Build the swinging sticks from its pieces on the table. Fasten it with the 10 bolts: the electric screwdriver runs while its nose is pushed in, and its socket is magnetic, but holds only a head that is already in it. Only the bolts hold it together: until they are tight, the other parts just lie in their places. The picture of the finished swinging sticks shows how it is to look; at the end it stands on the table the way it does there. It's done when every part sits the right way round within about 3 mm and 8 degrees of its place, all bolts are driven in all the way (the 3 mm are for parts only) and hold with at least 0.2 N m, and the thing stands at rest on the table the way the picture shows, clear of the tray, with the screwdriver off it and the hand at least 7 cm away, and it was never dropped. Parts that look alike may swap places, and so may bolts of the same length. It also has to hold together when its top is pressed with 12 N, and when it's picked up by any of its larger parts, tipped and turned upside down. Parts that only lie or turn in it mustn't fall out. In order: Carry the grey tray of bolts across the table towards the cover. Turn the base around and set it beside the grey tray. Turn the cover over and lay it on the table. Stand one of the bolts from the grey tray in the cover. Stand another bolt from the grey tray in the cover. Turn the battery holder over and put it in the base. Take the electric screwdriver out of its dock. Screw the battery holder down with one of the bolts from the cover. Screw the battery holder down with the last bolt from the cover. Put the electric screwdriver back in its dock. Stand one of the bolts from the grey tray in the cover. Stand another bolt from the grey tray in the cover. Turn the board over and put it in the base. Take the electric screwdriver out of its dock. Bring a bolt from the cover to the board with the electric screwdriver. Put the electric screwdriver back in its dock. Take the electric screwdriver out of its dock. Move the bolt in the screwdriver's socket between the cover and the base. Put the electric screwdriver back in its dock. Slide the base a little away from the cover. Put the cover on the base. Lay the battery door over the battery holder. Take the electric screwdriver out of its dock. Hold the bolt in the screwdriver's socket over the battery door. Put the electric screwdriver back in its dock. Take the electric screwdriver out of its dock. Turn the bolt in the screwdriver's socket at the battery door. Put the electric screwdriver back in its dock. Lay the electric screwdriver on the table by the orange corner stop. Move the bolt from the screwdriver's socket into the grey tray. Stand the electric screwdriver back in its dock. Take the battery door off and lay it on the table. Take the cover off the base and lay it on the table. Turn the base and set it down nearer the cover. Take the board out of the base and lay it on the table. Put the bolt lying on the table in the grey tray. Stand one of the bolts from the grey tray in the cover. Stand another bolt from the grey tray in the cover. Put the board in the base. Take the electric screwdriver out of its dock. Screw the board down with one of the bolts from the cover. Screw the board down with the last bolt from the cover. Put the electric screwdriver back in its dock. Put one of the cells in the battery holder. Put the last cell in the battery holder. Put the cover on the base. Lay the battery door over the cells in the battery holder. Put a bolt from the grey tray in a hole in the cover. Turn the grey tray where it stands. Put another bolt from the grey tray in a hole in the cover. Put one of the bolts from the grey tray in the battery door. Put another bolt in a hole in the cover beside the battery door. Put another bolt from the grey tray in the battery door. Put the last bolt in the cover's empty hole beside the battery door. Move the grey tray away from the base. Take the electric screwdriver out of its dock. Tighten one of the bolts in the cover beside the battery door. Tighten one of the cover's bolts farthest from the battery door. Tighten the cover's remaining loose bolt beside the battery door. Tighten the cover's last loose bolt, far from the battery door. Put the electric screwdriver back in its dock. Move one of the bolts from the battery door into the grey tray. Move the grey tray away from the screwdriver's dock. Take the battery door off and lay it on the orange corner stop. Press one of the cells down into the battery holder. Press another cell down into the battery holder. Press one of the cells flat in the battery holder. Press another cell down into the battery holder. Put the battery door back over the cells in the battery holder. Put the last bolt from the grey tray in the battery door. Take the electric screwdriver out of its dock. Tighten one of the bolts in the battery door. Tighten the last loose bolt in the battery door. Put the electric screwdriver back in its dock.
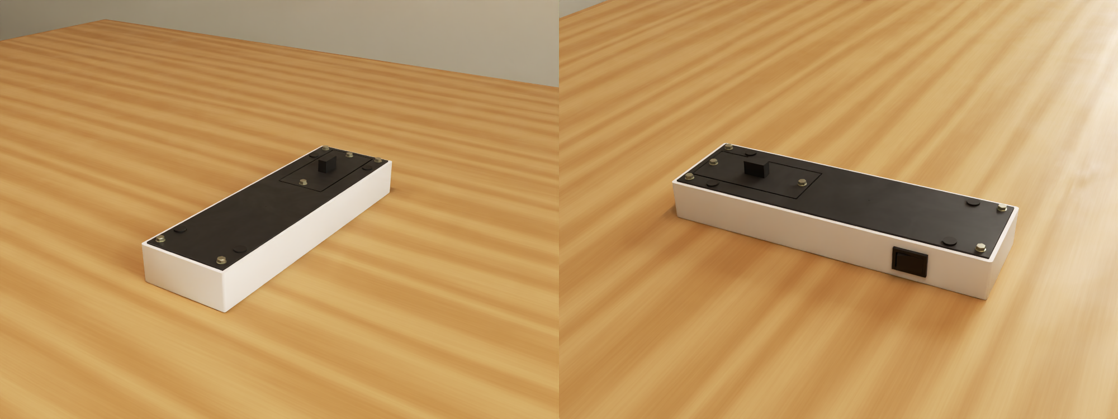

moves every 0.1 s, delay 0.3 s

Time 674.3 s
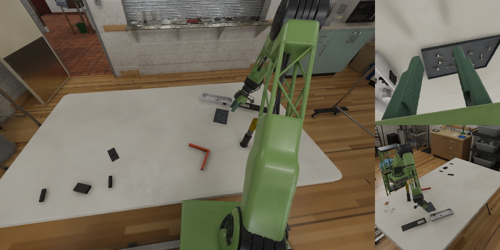C548 R579679450455589492493487401039e587526391 E502548

R477501474505497526500
R480501478505499523500
R485501482503499518500
R490500487502499512500
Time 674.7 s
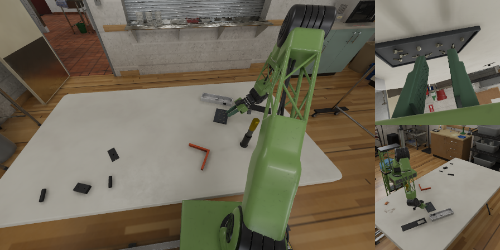C548 R567680438424565493504493400023e597534394 E502548

R494499492501499507500
R497499497
R499500499
hold
